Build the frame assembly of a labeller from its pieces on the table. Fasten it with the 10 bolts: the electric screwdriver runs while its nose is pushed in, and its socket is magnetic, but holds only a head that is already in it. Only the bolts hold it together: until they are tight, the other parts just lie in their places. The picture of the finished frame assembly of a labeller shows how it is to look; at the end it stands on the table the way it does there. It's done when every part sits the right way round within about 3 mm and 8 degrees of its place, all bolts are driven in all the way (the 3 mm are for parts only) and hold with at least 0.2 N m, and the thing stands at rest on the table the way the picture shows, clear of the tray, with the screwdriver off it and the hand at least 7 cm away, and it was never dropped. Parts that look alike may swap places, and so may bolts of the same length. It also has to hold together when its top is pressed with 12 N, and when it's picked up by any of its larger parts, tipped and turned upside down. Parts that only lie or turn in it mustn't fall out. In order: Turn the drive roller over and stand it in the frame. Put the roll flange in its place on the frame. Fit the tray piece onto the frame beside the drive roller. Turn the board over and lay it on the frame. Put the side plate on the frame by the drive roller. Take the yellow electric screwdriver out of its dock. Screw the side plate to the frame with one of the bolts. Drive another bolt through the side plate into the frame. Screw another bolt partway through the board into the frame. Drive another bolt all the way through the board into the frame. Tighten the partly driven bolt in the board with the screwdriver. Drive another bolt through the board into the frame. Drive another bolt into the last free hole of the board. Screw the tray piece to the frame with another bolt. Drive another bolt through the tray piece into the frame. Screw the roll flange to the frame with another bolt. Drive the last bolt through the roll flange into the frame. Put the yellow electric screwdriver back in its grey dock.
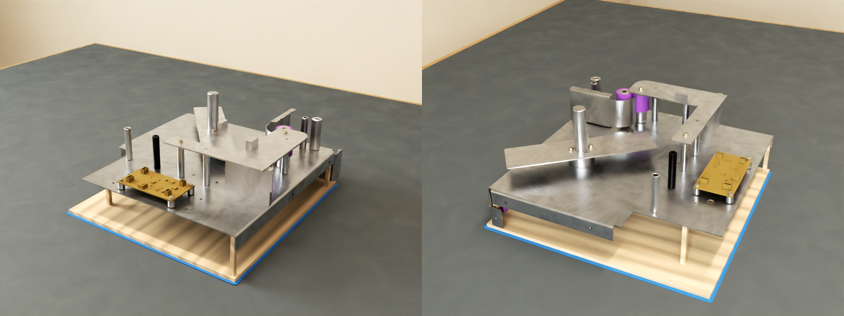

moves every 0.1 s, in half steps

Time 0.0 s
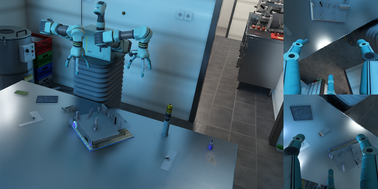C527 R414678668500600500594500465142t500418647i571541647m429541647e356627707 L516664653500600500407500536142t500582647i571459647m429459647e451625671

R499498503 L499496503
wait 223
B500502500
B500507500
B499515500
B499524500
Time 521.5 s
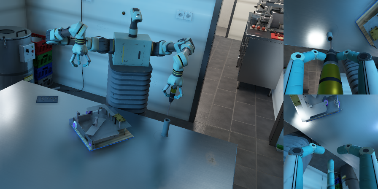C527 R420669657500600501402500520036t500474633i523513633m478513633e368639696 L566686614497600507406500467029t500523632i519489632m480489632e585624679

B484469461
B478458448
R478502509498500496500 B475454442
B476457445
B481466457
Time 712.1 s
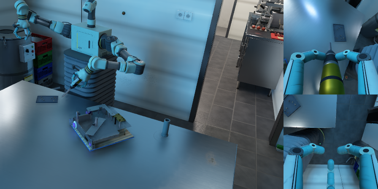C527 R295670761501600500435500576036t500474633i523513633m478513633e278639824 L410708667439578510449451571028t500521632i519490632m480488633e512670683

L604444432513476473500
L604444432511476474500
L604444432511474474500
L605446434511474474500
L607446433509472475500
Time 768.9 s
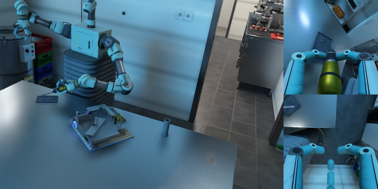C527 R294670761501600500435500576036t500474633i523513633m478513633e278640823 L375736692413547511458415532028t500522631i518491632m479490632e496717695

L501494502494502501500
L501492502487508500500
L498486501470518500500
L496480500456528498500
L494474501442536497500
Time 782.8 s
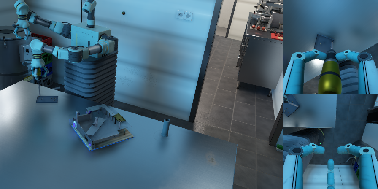C527 R294670761501600500435500576036t500474633i523513633m478513633e278639823 L339718697501600496412503548028t500522631i518491632m479490632e408661683

L503502501
L504502503
L503502501
L503502501
L503502501
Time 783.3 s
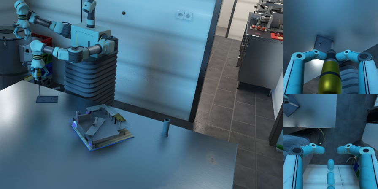C527 R294670762501600500435500576036t500474633i523513633m478513633e278639823 L339720697501600496412503548028t500522631i518491632m479490632e408662683

L503496501
hold
Lt500483488
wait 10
Lm521511485
hold
hold
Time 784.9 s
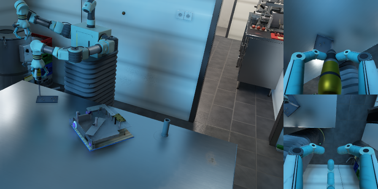C527 R294670762501600500435500576036t500474633i523513633m478513633e278639823 L339719697501600496412503548028t500522631i519491632m479490632e408662683

hold
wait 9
L504498503
L504498498500502500500
L505498493500506500500m521512484
L507498487500508500500
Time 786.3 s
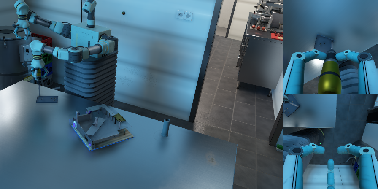C527 R294670762501600500435500576036t500474633i523513633m478513633e278639823 L339720697501600496413503548028t500522631i519491632m479490632e408662683

L507498483501508502500
L509498482501508502500
L508498480500508500500
L506498490500508500500
L505498504i479513481
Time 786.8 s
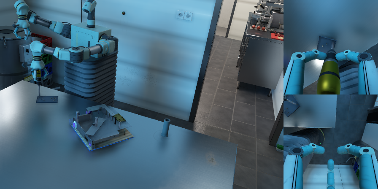C527 R294670761501600500435500576036t500474633i523513633m478513633e278639823 L340720694500600497416502554028t500522631i519491632m479490632e409661682

L505498518t500483489
L504498525
L504498520500516500500i479513482
L503498514500538500500
L502498508500560500500
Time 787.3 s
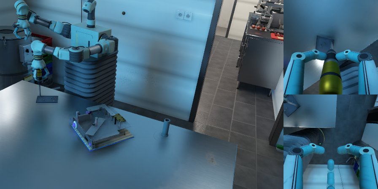C527 R294670762501600500435500576036t500474633i523513633m478513633e278639823 L340720697500600496421502561028t500522631i518491632m479490632e409661682

L503498505500570500500
L502498504500574500500
L503498501500574500500m521511484
L499498503500568500500e496496502
L495498503500558500500
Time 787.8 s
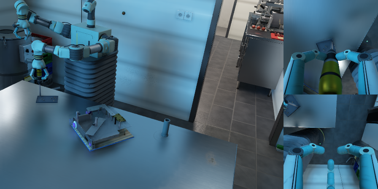C527 R294670762501600500435500576036t500474633i523513633m478513633e278639823 L340720697498600497462503593028t500522631i518491632m479490632e410657682

L491498505500548500500
L489498506500538500500
L490496507501528502500
L492496506m521511485
L496496505501506502500
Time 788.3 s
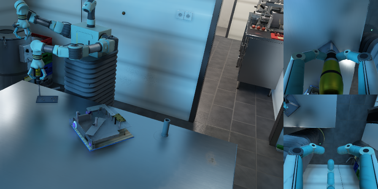C527 R294670762501600500435500576036t500474633i523513633m478513633e278639824 L338720698498600497488503599028t500523632i519492632m479490632e408657683

hold
hold
L504492503
L504488500501496502500
L506482499501492502500t500483488
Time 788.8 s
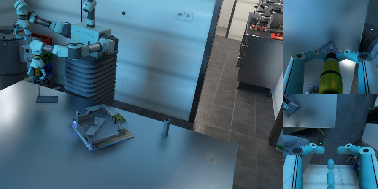C527 R294670762501600500435500576036t500474633i523513633m478513633e278639824 L337719699498600497488503599028t500522632i519492632m479490632e407656683

L508480498501478502500
L511482499500460500500
L512486498500442500500
L512488498500430500500
L512490496500426500500i479512482
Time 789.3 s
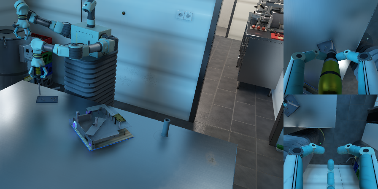C527 R294670762501600500435500576036t500474633i523513633m478513633e278639824 L339717698498600497460502591028t500522631i519491632m479490632e408656683

L510492497500424500500e498518501
L512492496500424500500
L512492496500422500500
L520490496502430508500
L535494493505442518500
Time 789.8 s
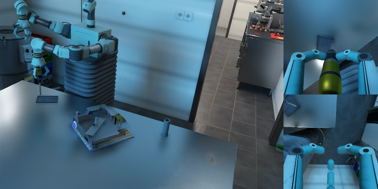C527 R294670761501600500435500576036t500474633i523513633m478513633e278639823 L341716697500600497417502556028t500522631i519491632m479490632e410659682

L561504491510460536500
L582512484512478553500
L598524485513492568500
L604532484514498574500e720652471
L602544487513500577500
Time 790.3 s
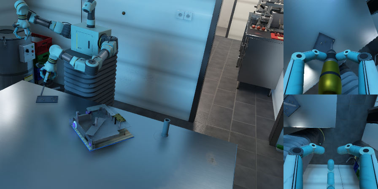C527 R295670761501600500435500576036t500474633i523513633m478513633e278639823 L355720694463593503415465540028t500522631i519491632m479490632e442679670

L597552487513500577500
L589562489512500575500
L581568491511502573500
L566564492508500563500i479512482
L549552495506500551500
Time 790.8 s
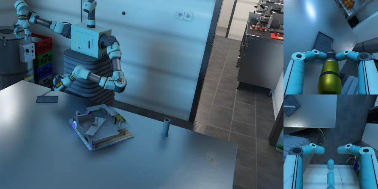C527 R294670762501600500435500576036t500474633i523513633m478513633e278640824 L372732692421561511446424535028t500522631i518491632m479490632e488709685

L529532494504498534500
L514516497
hold
hold
L501496502
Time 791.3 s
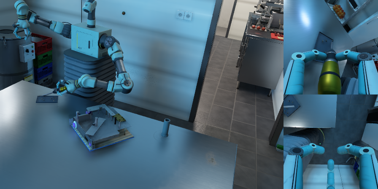C527 R294670761501600500435500576036t500474633i523513633m478513633e278640824 L375736691413548511457416533028t500522631i518491632m479489632e496713693

hold
hold
hold
hold
hold
hold
hold
hold
hold
Lm522511484
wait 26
Lt500484489
hold
hold
hold
L501498502
L499500503
L496504505
L494506505
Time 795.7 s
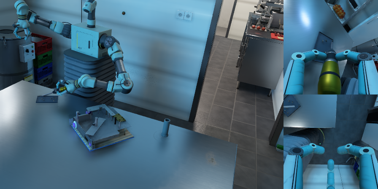C527 R294670761501600500435500576036t500474633i523513633m478513633e278640824 L375737691413548511457416533028t500522631i518491632m479489632e496713693

L494506505
L494504505
L494504505
L494502505
L494500505
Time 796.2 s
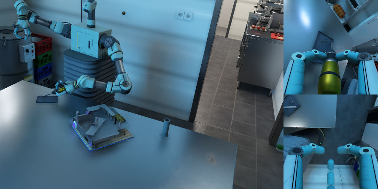C527 R294670761501600500435500576036t500474633i523513633m478513633e278640824 L373739692413548511457416533028t500522631i518491632m479489632e494715693

L494498505
L495498507
L497496506i478512482
hold
Lt500484490m523511483
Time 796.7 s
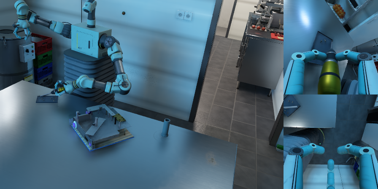C527 R294670761501600500435500576036t500474633i523513633m478513633e278640824 L372739693413548511457416533028t500522631i518490632m479489633e493716693

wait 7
L501498502
L498498501
hold
L496496500
Lm523511482
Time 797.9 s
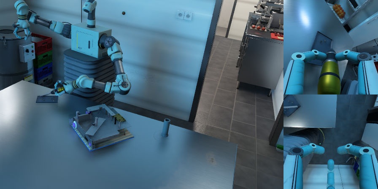C527 R294670761501600500435500576036t500474633i523513633m478513633e278640824 L371739693413548511457416533028t500521631i518490632m479489633e492716693

L496496500
hold
L496496500
L496496502
L496496500
